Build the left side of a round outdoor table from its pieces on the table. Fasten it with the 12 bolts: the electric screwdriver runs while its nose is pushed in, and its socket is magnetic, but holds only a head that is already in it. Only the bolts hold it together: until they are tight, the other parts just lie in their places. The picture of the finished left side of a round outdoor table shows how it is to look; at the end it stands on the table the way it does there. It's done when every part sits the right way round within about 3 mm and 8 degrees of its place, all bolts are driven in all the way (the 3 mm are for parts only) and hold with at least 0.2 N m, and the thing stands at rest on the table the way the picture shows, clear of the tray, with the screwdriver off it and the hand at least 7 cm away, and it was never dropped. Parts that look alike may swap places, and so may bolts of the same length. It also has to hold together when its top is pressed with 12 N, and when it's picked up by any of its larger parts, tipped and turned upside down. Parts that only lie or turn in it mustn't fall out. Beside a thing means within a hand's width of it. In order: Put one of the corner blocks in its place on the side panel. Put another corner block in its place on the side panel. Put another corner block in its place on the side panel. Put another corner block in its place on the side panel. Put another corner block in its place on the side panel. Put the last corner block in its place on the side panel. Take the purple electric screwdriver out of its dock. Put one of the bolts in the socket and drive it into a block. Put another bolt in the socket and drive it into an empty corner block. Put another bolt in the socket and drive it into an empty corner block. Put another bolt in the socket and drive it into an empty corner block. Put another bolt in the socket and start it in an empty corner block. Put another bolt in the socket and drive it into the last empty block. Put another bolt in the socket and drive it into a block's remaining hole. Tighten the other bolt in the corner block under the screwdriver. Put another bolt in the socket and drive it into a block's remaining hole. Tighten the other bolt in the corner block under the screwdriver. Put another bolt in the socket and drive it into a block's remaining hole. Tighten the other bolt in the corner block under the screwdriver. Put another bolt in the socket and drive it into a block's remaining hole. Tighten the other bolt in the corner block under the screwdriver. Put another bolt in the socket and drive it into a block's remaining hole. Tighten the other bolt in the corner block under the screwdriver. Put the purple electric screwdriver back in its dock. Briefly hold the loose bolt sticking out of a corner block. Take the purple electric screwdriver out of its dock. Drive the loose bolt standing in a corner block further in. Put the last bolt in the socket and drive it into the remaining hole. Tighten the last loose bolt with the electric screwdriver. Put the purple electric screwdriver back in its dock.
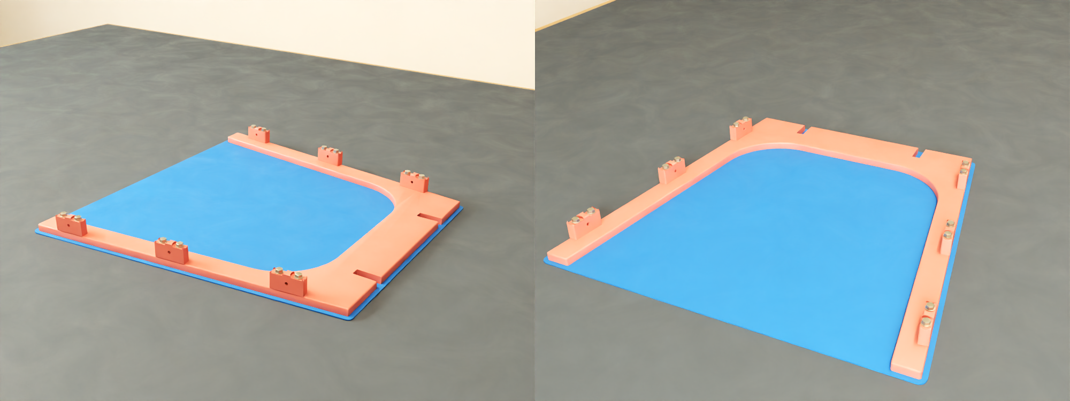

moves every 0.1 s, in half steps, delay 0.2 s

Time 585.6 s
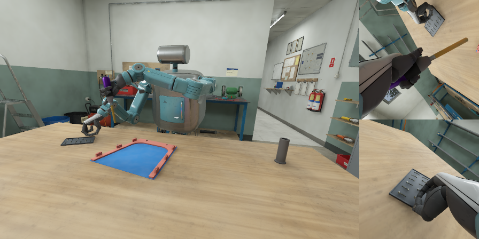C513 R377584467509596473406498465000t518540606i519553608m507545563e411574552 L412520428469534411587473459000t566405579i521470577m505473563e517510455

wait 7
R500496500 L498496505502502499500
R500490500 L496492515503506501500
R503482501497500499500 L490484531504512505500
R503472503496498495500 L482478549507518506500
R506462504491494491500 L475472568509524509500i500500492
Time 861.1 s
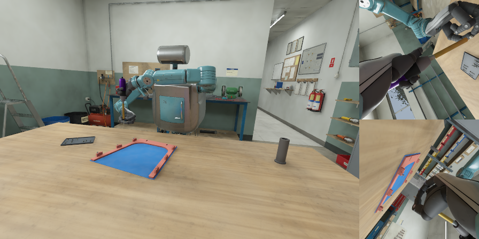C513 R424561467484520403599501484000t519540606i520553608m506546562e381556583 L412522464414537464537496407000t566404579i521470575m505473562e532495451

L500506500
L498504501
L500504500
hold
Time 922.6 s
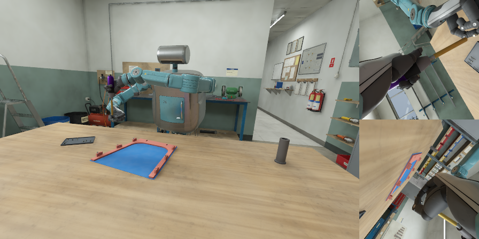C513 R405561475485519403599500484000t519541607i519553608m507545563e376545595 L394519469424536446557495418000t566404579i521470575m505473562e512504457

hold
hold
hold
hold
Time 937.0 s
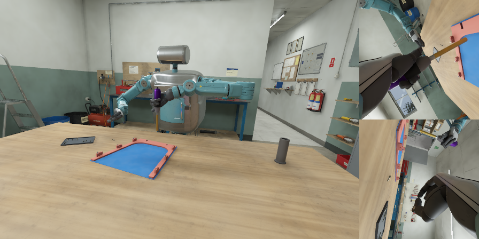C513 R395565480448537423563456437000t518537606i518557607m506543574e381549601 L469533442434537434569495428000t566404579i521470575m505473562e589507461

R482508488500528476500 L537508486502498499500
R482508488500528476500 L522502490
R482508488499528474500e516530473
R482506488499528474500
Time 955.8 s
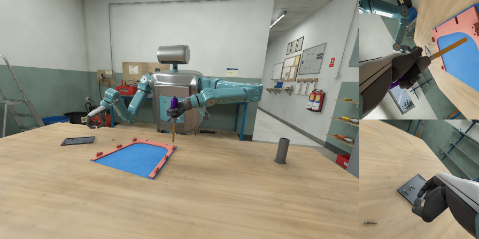C513 R387574471511598483418500443000t518537606i519557608m506544574e410573549 L486541429435537433570494429000t566404579i521470575m505473562e599512469

R559518511493472494500
R548520509495476493500
R536518508496482495500
R525514507497488497500
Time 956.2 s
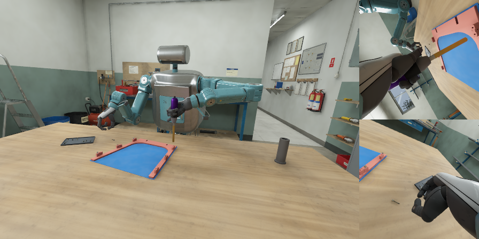C513 R400577473519596481431499427000t518537606i519557608m506544574e414577557 L486541429435537433570494429000t566404579i521470575m505473562e599512469

R514510502497492499500
hold
hold
R500500500
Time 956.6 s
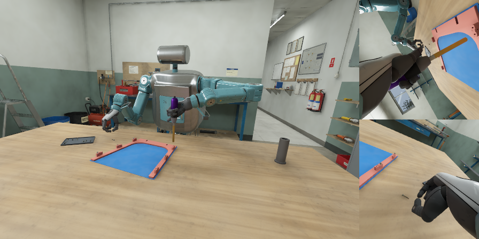C513 R404579474521596480436498423000t518537606i519557608m506544574e415578560 L486541429435537433570494429000t566404579i521470575m505473562e599512469

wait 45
R503502497
R505508491500498500500
R510514483500494500500
R514522472502492499500
R515526469499492498500e492496492
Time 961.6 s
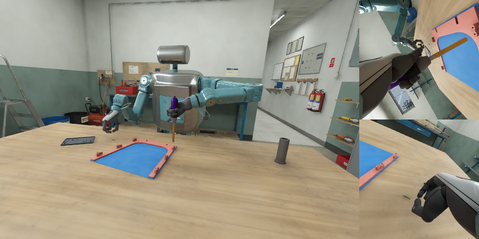C513 R405581472521596481438498422000t518537606i519557608m506544574e415578559 L486541429435537433570494429000t566404579i521470575m505473562e599512469

R513528475499494498500
R507522486e493498503
R504516494
R502510499
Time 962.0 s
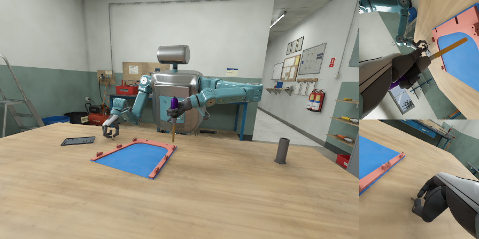C513 R408586466523596482441499419000t518537606i519557608m506544574e414577558 L486541429435537433570494429000t566404579i521470575m505473562e599512469

hold
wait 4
R500500500
R500502500
R502506499
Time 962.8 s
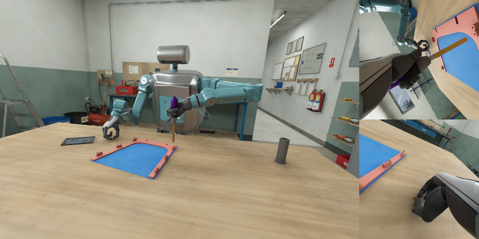C513 R408588466523596482441499419000t518537606i519557608m506544574e414577559 L486541429435537433570494429000t566404579i521470575m505473562e599512469

R502508499
R500508500
R500508500
R500500500
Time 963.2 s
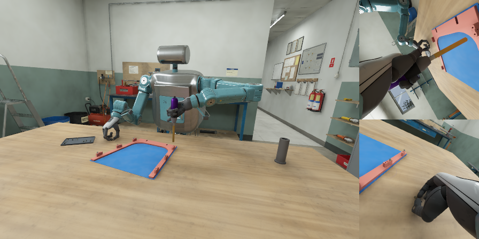C513 R408589466523596482441498419000t518537606i519557608m506544574e415577559 L486541429435537433570494429000t566404579i521470575m505473562e598512469

hold
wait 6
Rt499504500i500495500
R500502500
R500504500t500504500i501495499
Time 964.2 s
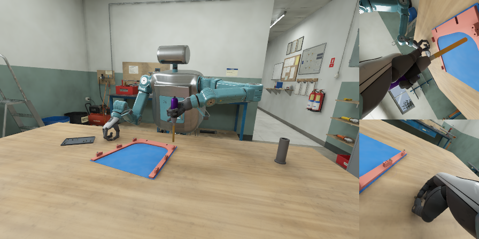C513 R408589466523596482441499419000t518537606i519557608m506544574e415577559 L486541429435537433570494429000t566404579i521470575m505473562e599512469

Rt500504500
Rt500500499
Rt500502498i500497498m500500498
Rm500500497
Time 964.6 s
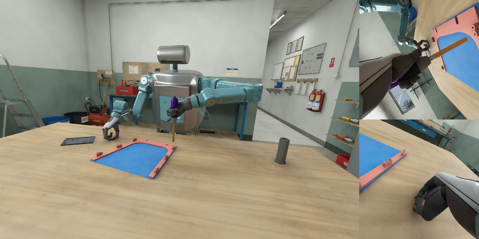C513 R408589466523596481441498419000t517541606i519553608m506544574e415577559 L486541429435537433570494429000t566404579i521470575m505473562e599512469

Ri500497499m500500497
Rt501503499m500500497
R500504500t501504498i501496498m500500497
Rm500500497
Rm500500497
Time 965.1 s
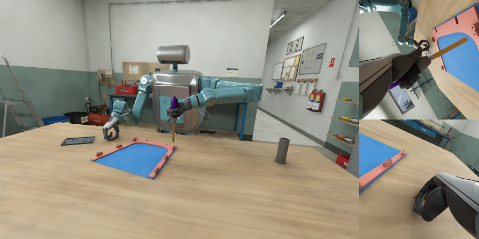C513 R408589466523596481441498419000t517540606i519553607m507544570e415577559 L486541429435537433570494429000t566404579i521470575m505473562e599512469

Rt501505498i501495498m500500497
Rm500500497
Rm500500497
Re511504500
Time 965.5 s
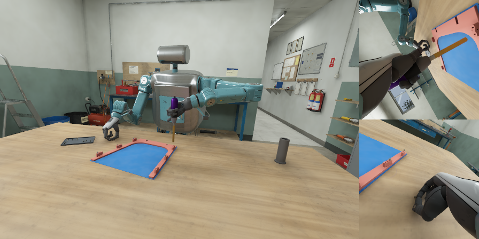C513 R408589466523596481441498419000t518540606i520552608m507544566e415577559 L486541429435537433570494429000t566404579i521470575m505473562e598512469

Rm500501498
hold
R500502500e488496503
R500498500
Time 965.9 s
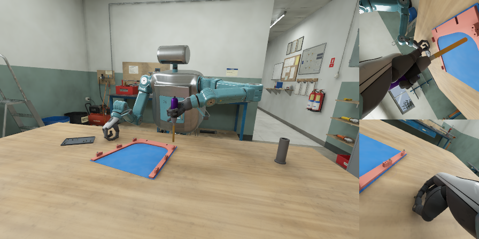C513 R408589466523596481441498419000t518540606i520552608m507545563e416578559 L486541429435537433570494429000t566404579i521470575m505473562e599512469

R500494500
R500488500
R500486500
R500488500t501506497
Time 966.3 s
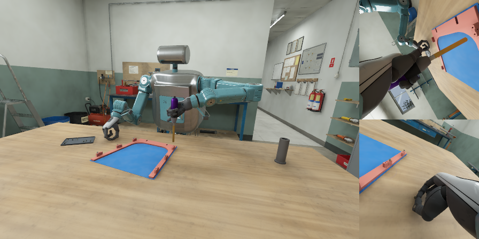C513 R408588466523596482441499419000t518540606i520552608m507545563e414577559 L486541428435537433570494429000t566404579i521470575m505473562e599512469

R500490500
hold
hold
hold
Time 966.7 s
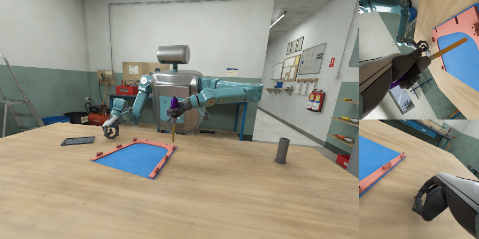C513 R408586466523596482441499419000t518540606i520552608m507545563e414577558 L486541428435537433570494429000t566404579i521470575m505473562e599512469

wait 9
R501494502 L496490502
R501488502 L491478504
R499476503498498496500 L484460507
R499466503497496493500 L476442511502502499500
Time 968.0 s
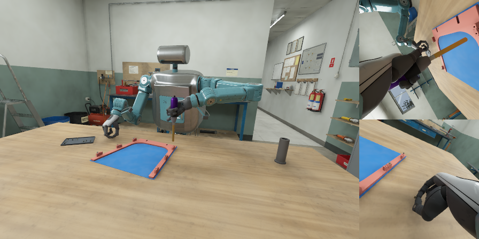C513 R408585466523596482441499419000t518540606i520552608m507545563e414577557 L485539429435537433570494429000t566404579i521470575m505473562e598511468

R495454504494496487500 L464428518
R493446505491494480500 L453422523500502500500
R494448507490492472500 L442430528500504500500e458456470
R494454507488490468500 L433446532
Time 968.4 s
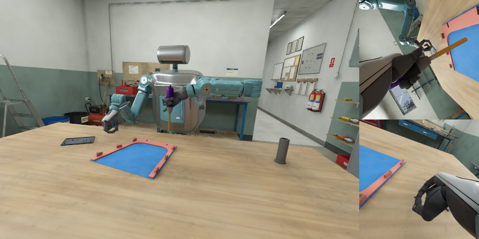C513 R408575467533592478444501417000t518540606i520552608m507545563e411575555 L477525432434537434569495428000t566404579i521470575m505473562e593505464

R495464509487490466500 L421464535502504499500
R496474511487490466500 L412478539502504499500
R496486511485490467500 L405488542500504500500
R496494511485492467500e501506522 L404496545500506500500
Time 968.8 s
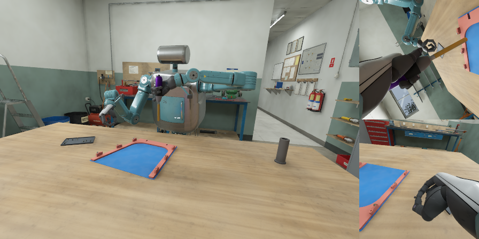C513 R408567468555579474451505413000t518540606i520552608m507545563e411575555 L461516440432537437567495426000t566404579i521470575m505473562e580496457

R496500511487492466500e491504528 L404498545502506499500
R494502511487490466500 L404498545502506499500
R494498511487490466500 L406496544
R496496511487492466500 L408496545501504502500
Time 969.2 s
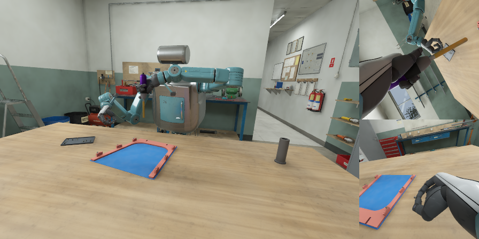C513 R408565471575560471459508409000t518540606i520552608m507545563e410576559 L440515449429537440563494423000t566404579i521470575m505473562e559495450

R498492510485492467500 L410488544501506502500
R498486510485490467500e501502506 L409480541e404482510
R496482511485490467500e488498512 L406470540502504499500
R495482509487490466500 L407466541502506499500
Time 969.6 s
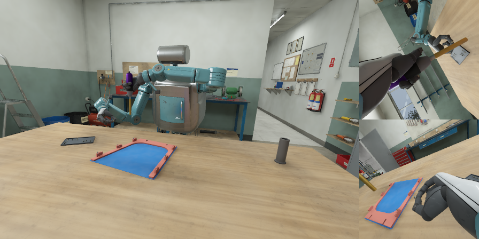C513 R408562473589536472467507406000t518540606i520552608m507545563e412577560 L419513458427536442561495421000t566404579i521470575m505473562e538494450

R497482508488490468500 L415468540500506500500
R500482509488490468500e504500498 L426474535500504500500
R500482509487492466500e499500507 L444484527
R500482509487492466500 L461496520502502499500
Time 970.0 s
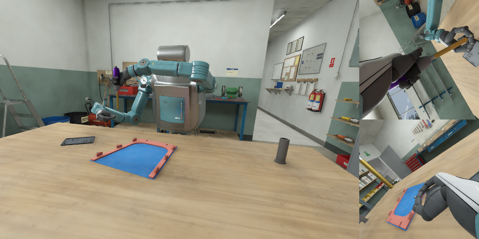C513 R407557475597511476476505403000t518540606i520552608m507545563e411577561 L401507467425537444558495419000t566404579i521470575m505473562e519489456

R501484508487490471500e502502499 L478506510
R501486506489492474500e493500505 L490510502
R500490504494494481500
R501494502496496486500
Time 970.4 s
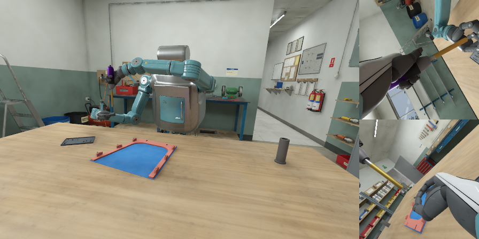C513 R407553477598487483483500402000t518540606i520552608m507545563e411577562 L395507469425537445557495418000t566404579i521470575m505473562e513489459

R501496502
hold
L501500502
hold
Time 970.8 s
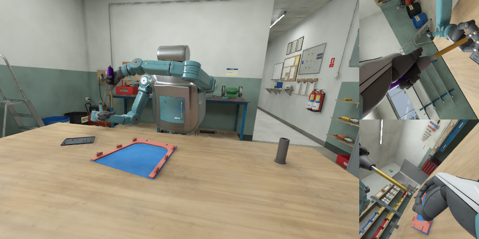C513 R407551477597481485484500401000t518540606i520552608m507545563e412577561 L395508470425537445557495418000t566404579i521470575m505473562e513489459

hold
hold
hold
hold
hold
hold
hold
hold
hold
hold
hold
Rt501506496
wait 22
Rt502506496
hold
hold
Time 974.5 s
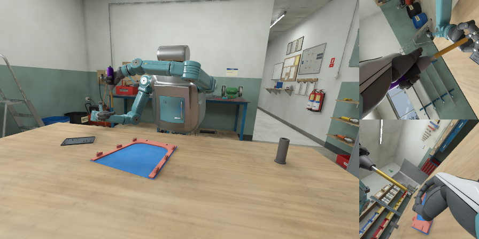C513 R407552477597481485484500401000t518540606i520552608m507545563e411577561 L395508470425537445557495418000t566404579i521470575m505473562e513489459

hold
Rt501506496
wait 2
L502500499499496498500
Ri500496498 L504502498499488498500
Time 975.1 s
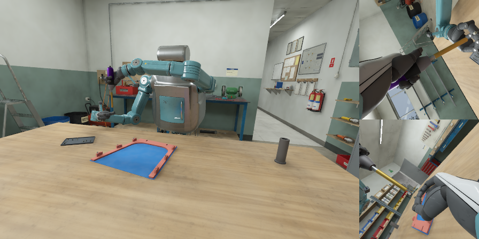C513 R407552477597481485484500401000t519540606i520552608m507545563e411577561 L395508470425537445557495418000t566404579i521470575m505473562e513489459

L506504499500476500500
L510504498500468500500
L510504498500468500500
L507506497502472499500
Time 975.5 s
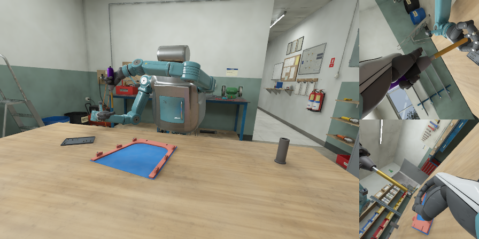C513 R407552477597481485484500401000t519540606i519552608m507545563e411577561 L396509469432537436567494426000t566404579i521470575m505473562e511492459

L505508498502482499500
L504508498
L502506499
L500504500500500500500
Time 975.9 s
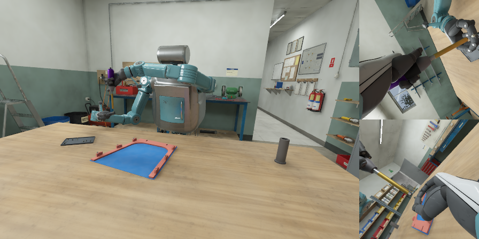C513 R407552477597481485484500401000t519540606i519552608m507545563e411577561 L398510468444537426578495438000t566404579i521470575m505473562e509494460

hold
hold
hold
hold
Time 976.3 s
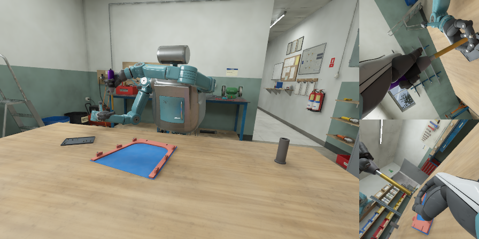C513 R407552477597481485484500401000t519540606i519552608m507545563e411577561 L398511468444537426578495438000t566404579i521470575m505473562e509494460

hold
hold
hold
Rt500506496
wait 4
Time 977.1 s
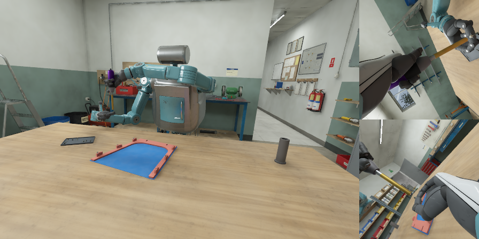C513 R407552477597481485484500401000t518540606i519552608m507545563e411577561 L398511468444537426578495438000t566404579i521470575m505473562e509494460

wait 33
Rt500506496
L503502501
L503504501
L503506501
L502506499
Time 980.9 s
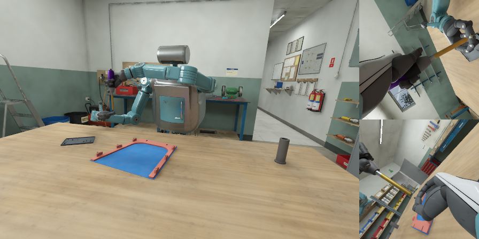C513 R407552477597481485484500401000t518540606i519552608m507545563e411577561 L398512468444537426578495438000t566404579i521470575m505473562e509495460

R500498500 L500506500
L500506500
hold
L501504502
